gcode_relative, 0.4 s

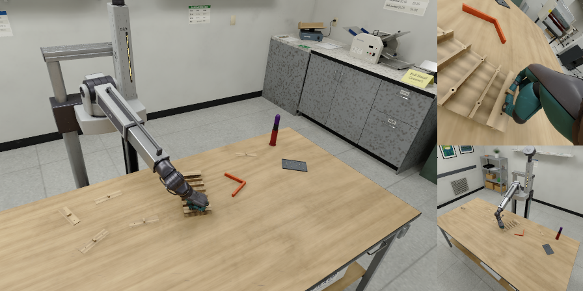R 724 227 785, -3 -1 -100, 38 92 -2, 0, tips 17 36 104, 19 58 104, 6 33 76, -8 29 70, -17 30 61. Base. Camera 1597 -279 1815, -69 47 -55, 53 85 6

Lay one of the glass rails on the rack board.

G91 G1 X0.0 Y0.0 Z0.0 A0.0 B0.0 C0.0 S2.9
M100 (thumb) 0.0 -2.5 0.0
M100 (index) -1.0 5.3 1.0
M100 (middle) 0.1 3.0 9.7
M100 (ring) -1.6 2.2 7.5
M100 (little) -0.3 2.1 7.9
